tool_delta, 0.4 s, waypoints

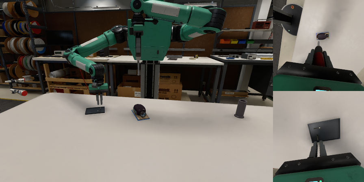R -232 370 845, 0 100 1, -98 0 -22, 8. L 9 47 809, 0 100 0, 2 0 -100, 30. Base. Camera 1170, 0 33 95, 100 0 0

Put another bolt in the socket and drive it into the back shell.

R511498517500501505501 L500500499500500500470 B500500500
